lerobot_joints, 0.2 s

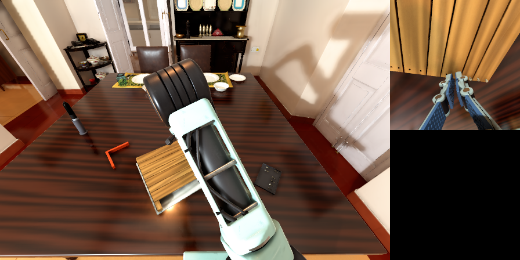R joints -40 42 -21 97 -9 31 63, 590 160 76, 31 -20 -93, 50 86 -2, 6. Torso joints 304. Base. Camera 5 134 689, 75 -1 -66, -1 -100 0
{"j1.pos": -40.3, "j2.pos": 42.2, "j3.pos": -21.1, "j4.pos": 97.4, "j5.pos": -9.0, "j6.pos": 31.0, "j7.pos": 62.9, "grip.pos": 4, "t1.pos": 304.0, "forward.pos": 0.0, "left.pos": 0.0, "turn_left.pos": 0.0}

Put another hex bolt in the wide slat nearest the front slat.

{"j1.pos": -40.2, "j2.pos": 42.3, "j3.pos": -21.0, "j4.pos": 97.5, "j5.pos": -9.0, "j6.pos": 30.8, "j7.pos": 62.7, "grip.pos": 0, "t1.pos": 304.0, "forward.pos": 0.0, "left.pos": 0.1, "turn_left.pos": 0.0}
